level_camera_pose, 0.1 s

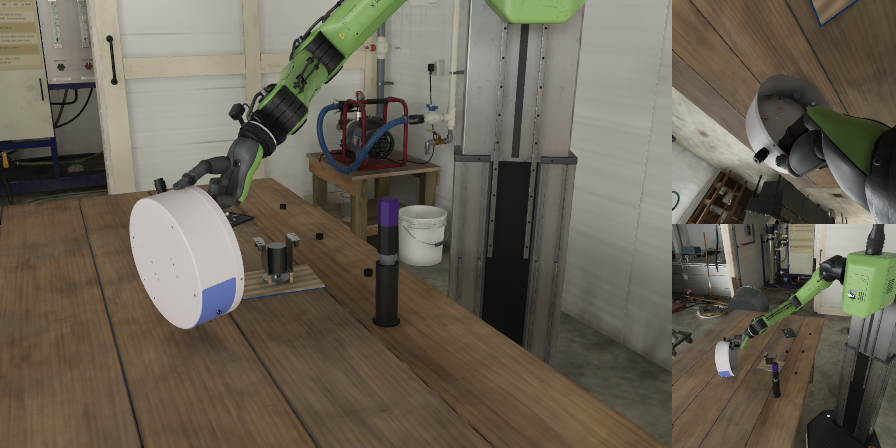R -238 257 979, -72 -2 -69, 2 100 -5, 0, tips 17 44 122, 23 53 124, 6 53 122, -10 43 56. Base. Camera 508, 0 31 95, 100 1 0
R440564495428498431502600495000t500500500i500500500m500500500r500500500 B500500500

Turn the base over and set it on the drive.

R442564495437494423499600493000t502520490i498491496m498482487
